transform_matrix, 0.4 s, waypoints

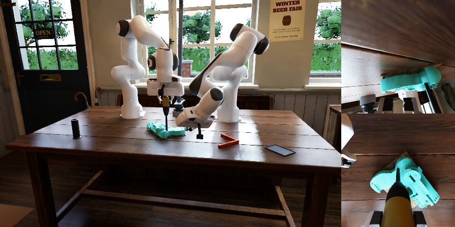R 479 15 213, 0 0 -100, -1 -100 0, 36. L 516 146 73, -41 -52 -75, 60 -77 21, 12. Camera 1712 312 474, -95 -21 -25, -21 98 -2
right matrix: 1.000 -0.012 -0.001 0.479 -0.012 -1.000 -0.002 0.015 -0.001 0.002 -1.000 0.213; gripper: 0.036
left matrix: 0.692 0.596 -0.408 0.516 0.363 -0.775 -0.518 0.146 -0.624 0.210 -0.752 0.073; gripper: 0.012

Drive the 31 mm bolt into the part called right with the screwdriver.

right matrix: 1.000 -0.008 -0.011 0.478 -0.008 -1.000 0.003 0.016 -0.011 -0.003 -1.000 0.225; gripper: 0.026
left matrix: 0.692 0.596 -0.408 0.516 0.363 -0.775 -0.517 0.146 -0.624 0.210 -0.752 0.073
